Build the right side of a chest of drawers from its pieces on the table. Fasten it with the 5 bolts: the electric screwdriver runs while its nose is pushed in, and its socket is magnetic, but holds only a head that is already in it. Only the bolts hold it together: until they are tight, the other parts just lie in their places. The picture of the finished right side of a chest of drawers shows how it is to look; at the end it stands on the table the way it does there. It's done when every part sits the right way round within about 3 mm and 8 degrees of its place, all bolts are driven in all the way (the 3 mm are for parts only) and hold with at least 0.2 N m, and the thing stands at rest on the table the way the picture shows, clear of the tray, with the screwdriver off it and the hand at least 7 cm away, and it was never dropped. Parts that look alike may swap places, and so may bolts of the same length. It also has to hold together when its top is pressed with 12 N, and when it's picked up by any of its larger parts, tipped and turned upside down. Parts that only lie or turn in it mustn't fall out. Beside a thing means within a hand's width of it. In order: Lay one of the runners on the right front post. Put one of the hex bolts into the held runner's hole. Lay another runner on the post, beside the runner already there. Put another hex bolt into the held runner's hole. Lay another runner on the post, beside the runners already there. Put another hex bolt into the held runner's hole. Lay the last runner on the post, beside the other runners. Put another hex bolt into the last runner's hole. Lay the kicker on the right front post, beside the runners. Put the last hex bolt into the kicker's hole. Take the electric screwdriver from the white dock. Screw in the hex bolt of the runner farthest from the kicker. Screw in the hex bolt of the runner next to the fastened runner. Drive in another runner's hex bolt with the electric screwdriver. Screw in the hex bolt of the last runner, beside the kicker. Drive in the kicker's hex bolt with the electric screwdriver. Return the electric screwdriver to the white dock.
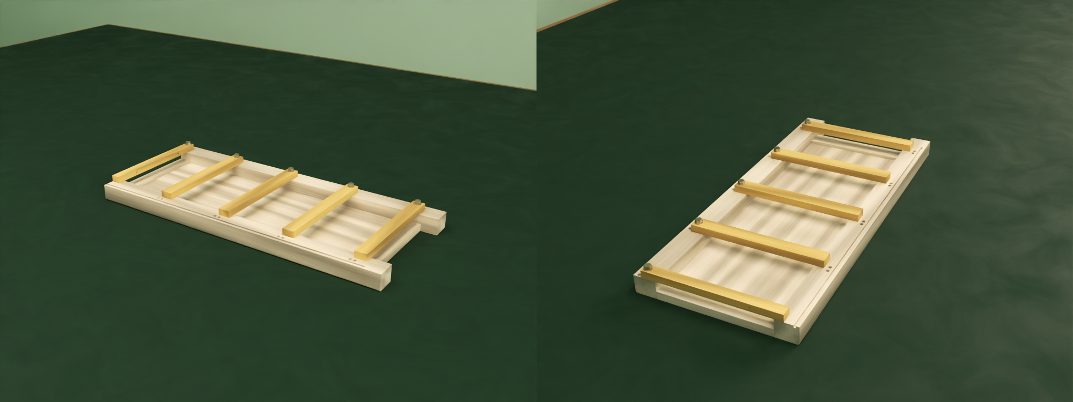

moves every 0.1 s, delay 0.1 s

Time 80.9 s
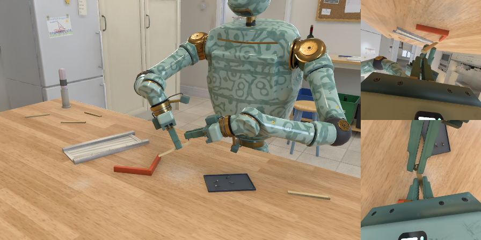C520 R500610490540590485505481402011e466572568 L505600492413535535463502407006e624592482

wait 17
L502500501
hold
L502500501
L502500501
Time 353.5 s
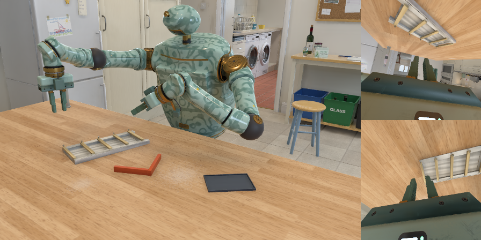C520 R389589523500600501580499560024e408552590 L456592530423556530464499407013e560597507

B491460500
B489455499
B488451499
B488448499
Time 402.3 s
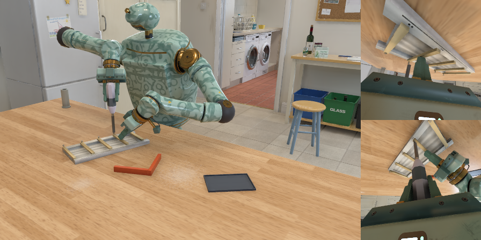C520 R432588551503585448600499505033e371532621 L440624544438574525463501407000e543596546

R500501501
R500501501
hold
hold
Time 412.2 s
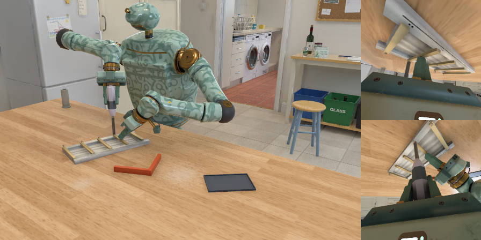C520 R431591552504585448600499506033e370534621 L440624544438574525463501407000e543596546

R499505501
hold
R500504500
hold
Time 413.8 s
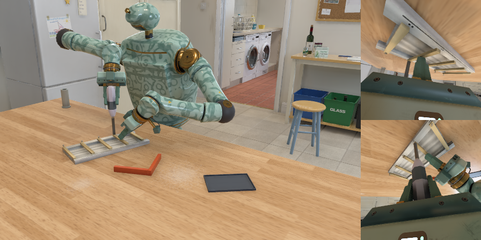C520 R431592552504585448600499506033e370534621 L440624544438574525463500407000e543596546

hold
hold
hold
hold
R499504500
hold
hold
hold
hold
R499505500
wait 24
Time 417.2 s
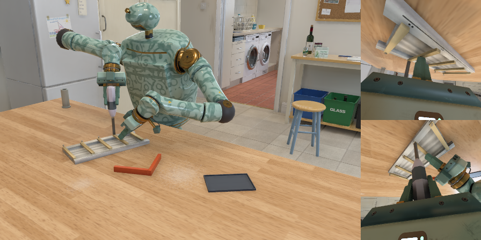C520 R431592552504585448600499505033e370534621 L440624544438574525463500407000e543596546

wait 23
R499504500
R499502500
R499500500
R499499500
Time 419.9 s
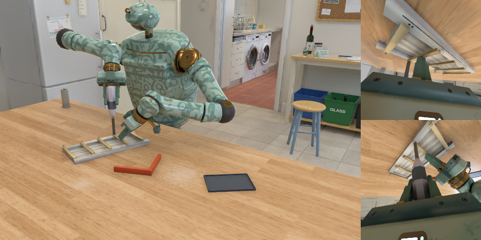C520 R431591552503585448600499505033e370534621 L440624544438574525463501407000e543596546

R499497500
R499495501
R499494501
R499493501
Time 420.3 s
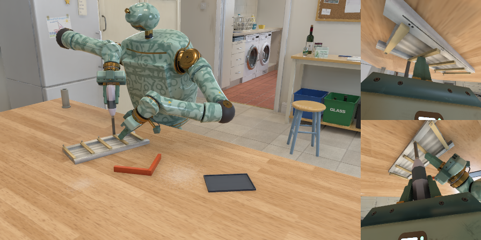C520 R431590552504585448600499506033e370533621 L440624544438574526462501407000e543596546

R500494500 L501500500
R500495499 L500497500
R498495498 L498494499
R495495496 L496490497
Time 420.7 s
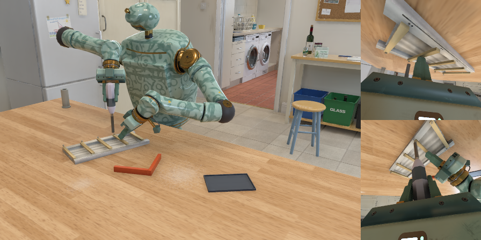C520 R431588552503586448600500505033e370532622 L440623544438575526462501407000e543596546

R490495491 L491489493
R486495487 L485490490
R482496484 L481493487
R481497482499500500500 L480496485
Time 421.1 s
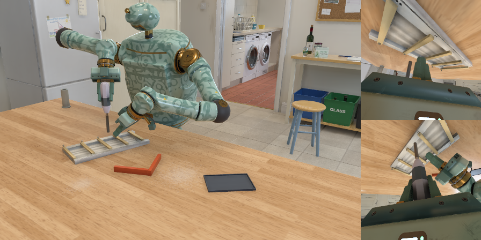C520 R426587547503586449600500505033e369533622 L435619540439575526462501407000e538595543

R482498483 L481499485
R485499486 L485501488
R491499491 L490501492
R496499496 L495500496
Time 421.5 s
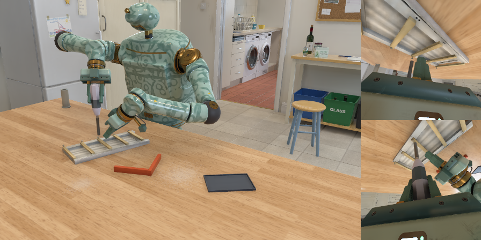C520 R418587540503585448600500506033e368537622 L427619534439575526462501407000e528595541

R498499499
L500500500
hold
hold
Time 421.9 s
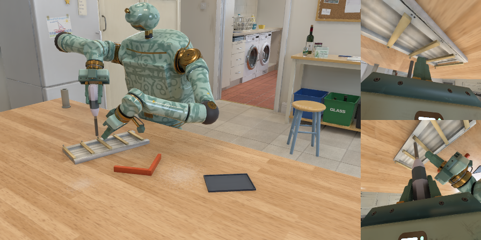C520 R417587539503585448600500506033e368537622 L426619533439575526462501407000e527596540

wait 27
R501499502 L501501501
R501499503 L501504500
R500499503 L501507500
R500500504 L500509501
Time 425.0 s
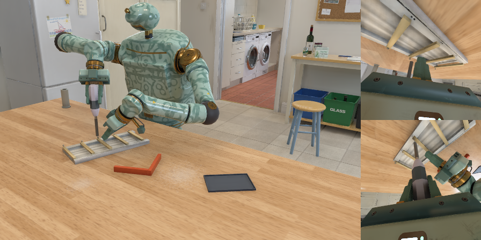C520 R418587539503585448600500506033e367537622 L426621533438575526462501407000e527596541

R501501505 L500508501
R501500504 L500505501
R500499503 L500502501
R500500503 L500501501
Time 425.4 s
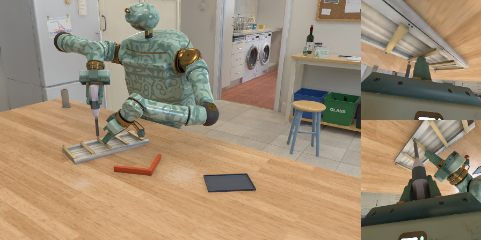C520 R418588541503585448600500505033e367537622 L426624533438574526462501407000e527598542

hold
R501501501
R501501501
R500501501
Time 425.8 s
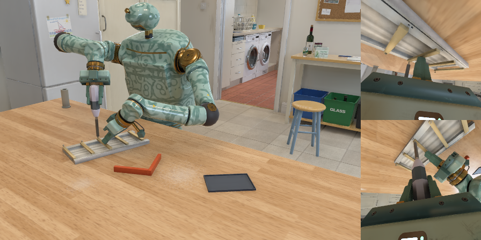C520 R418589541503585448600500506033e366538623 L426624533438574525462501407000e527598542

hold
hold
hold
hold
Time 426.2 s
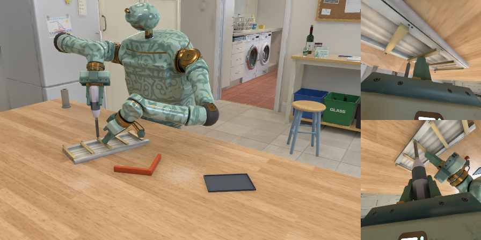C520 R417589541503585448600500506033e366538623 L426624533438574525462501407000e527598542

hold
hold
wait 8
R501499501
R502500502 L500501500
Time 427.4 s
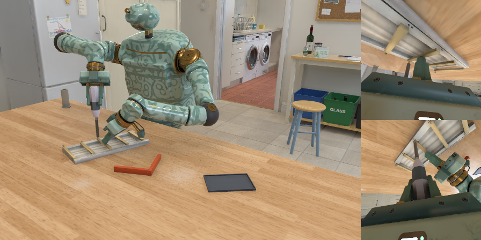C520 R417589541503585448600500506033e366538623 L426624533438574525462501407000e527598542

R503500503 L500502500
R502500504
R501500504
R499500503
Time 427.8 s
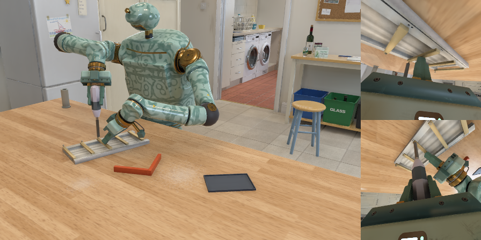C520 R418589542502585447600501506033e366538623 L426624533438574526462501407000e527598542

R497501502
R497501501
R497500499
R498500497
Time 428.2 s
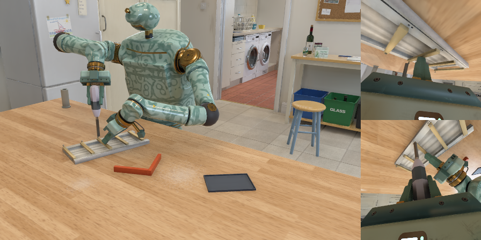C520 R418589543503585447600499506033e365538624 L426624533438574526462501407000e527598542

R500500497
R501500497500500500500
R501500498
R502500500
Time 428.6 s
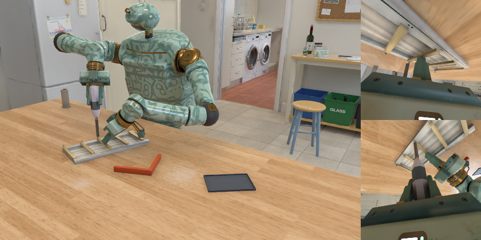C520 R417589542503586448600500506033e366538623 L426624533438574526462501407000e527598542

R502500501
R501500502
R500500503
hold
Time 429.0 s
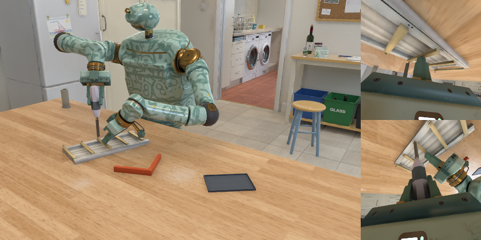C520 R418589542503585448600500506033e366538623 L426624533438574526462501407000e527598542

R499500501
R498500499
hold
R499500498
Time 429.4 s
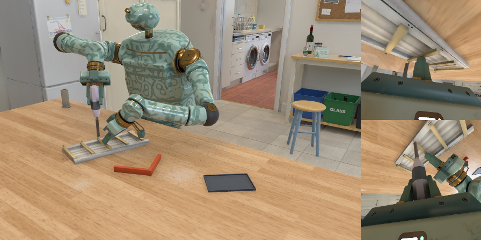C520 R417589542504585448600499506033e365538623 L426624533438574526462501407000e527598542

R500500498
R501500499
R502500500
R502500501
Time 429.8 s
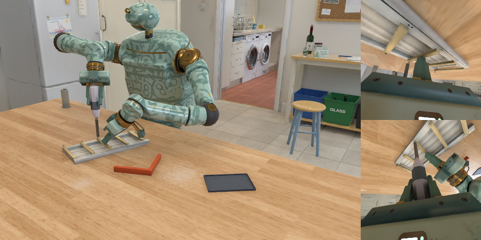C520 R417589542503586448600500506033e366538623 L426624533438574526462501407000e527598542

hold
R500500501
hold
hold
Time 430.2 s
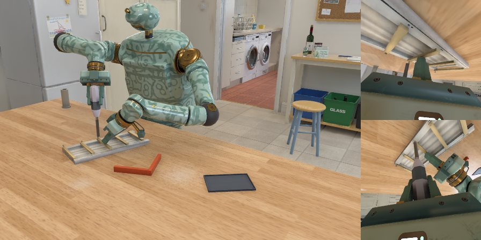C520 R418589542503585448600500506033e366538623 L426624533438574526462501407000e527598542

R500501500
hold
hold
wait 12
R499500499
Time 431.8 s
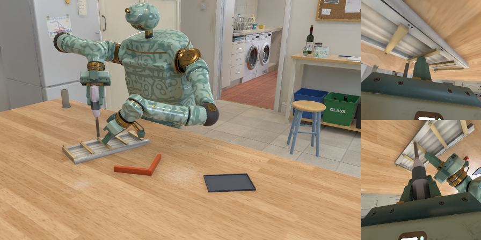C520 R418589542503585448600500506033e366538623 L426624533438574526462501407000e527598542

R498500499
R498500499
R499500498
R500500497
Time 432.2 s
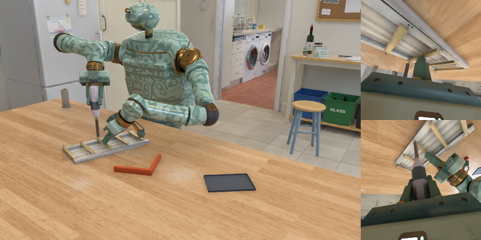C520 R417589542504585448600499506033e366538623 L426624533438574526462501407000e527598542

R502500497
R503499499
R504499501
R504499502
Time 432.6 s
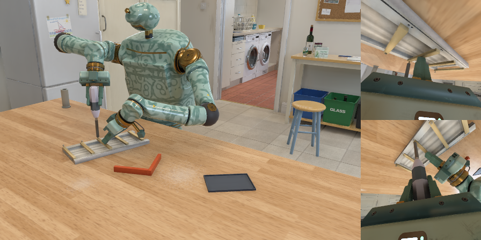C520 R417589541503586449600500506033e367538622 L426624533438574526462501407000e527598542

R503499503
R501499504
R499500504
R498500503
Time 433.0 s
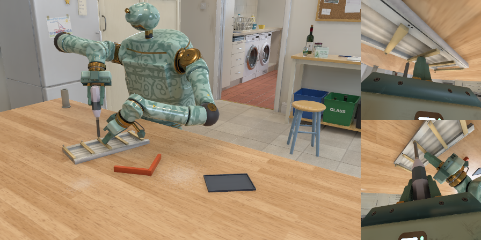C520 R418589542503585448600500506033e366538623 L426624533438574526462501407000e527598542

R497500502
R497500501
R497500500
R498500498
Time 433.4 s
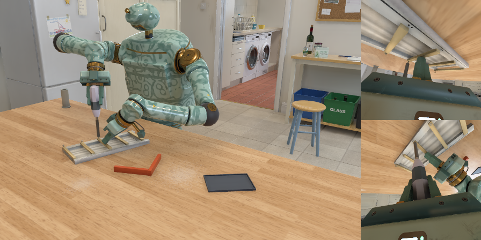C520 R417589542504585447600499506033e365539624 L426624533438574526462501407000e527598542

R498500497
R500500498
R502499498
R503498500
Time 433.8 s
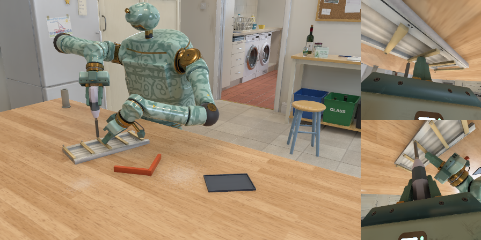C520 R417590541504585448600499506033e366539623 L426624533438574526462501407000e527598542

R503498502
R503498503
R501498504
hold
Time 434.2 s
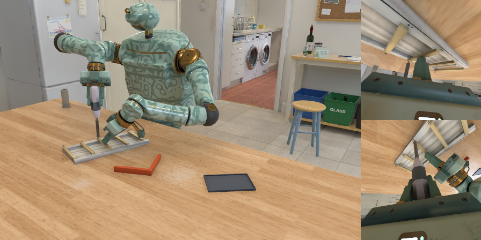C520 R418589542503585448600500506033e366538622 L426624533438574526462501407000e527598542

R498499502
R498499501
R498499500
R499499499
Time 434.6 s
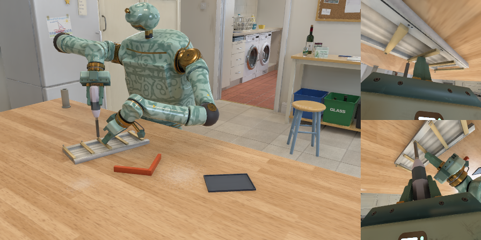C520 R417589542503585447600500506033e365538623 L426624533438574526462501407000e527598542

R500499498
R501499499
R502499500
R502499501
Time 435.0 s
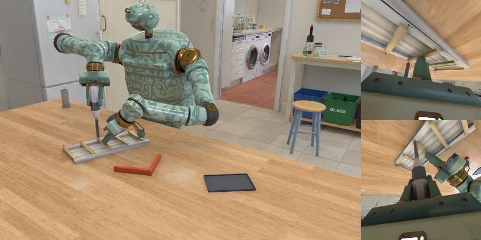C520 R417589541503586448600499506033e366539623 L426624533438574526462501407000e527598542

R502498502
R501498503
R500499503
hold
